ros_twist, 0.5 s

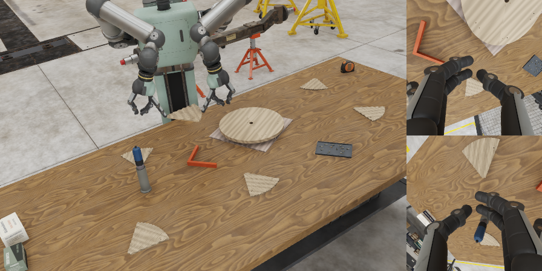R 548 -172 1036, -1 -34 -94, 2 94 -34, 5, tips 0 -13 145, 23 10 147, 0 10 146, -23 102 129. L 548 181 1016, -1 18 -98, -1 98 18, 6, tips 0 13 145, 23 -11 147, 0 -11 147, -23 -97 134. Base. Camera 2018 -33 1801, -84 6 -53, 14 98 -11

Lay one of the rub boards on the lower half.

right_twist: {linear: {x: 0.000, y: 0.002, z: 0.000}, angular: {x: 0.00, y: 0.00, z: 0.00}}
right_gripper: {position: 0.006}
right_thumb: {thumb_x: 0.000, thumb_y: 0.000, thumb_z: 0.000}
right_index: {index_x: 0.000, index_y: 0.000, index_z: 0.000}
right_middle: {middle_x: 0.000, middle_y: 0.000, middle_z: 0.000}
right_ring: {ring_x: 0.000, ring_y: 0.002, ring_z: -0.006}
left_twist: {linear: {x: 0.000, y: 0.002, z: 0.000}, angular: {x: 0.00, y: 0.00, z: 0.00}}
left_gripper: {position: 0.006}
left_thumb: {thumb_x: 0.000, thumb_y: 0.000, thumb_z: 0.000}
left_index: {index_x: 0.000, index_y: 0.000, index_z: 0.000}
left_middle: {middle_x: 0.000, middle_y: 0.000, middle_z: 0.000}
left_ring: {ring_x: 0.000, ring_y: -0.003, ring_z: -0.005}
cmd_vel: {linear: {x: -0.098, y: 0.234}, angular: {z: 0.345}}
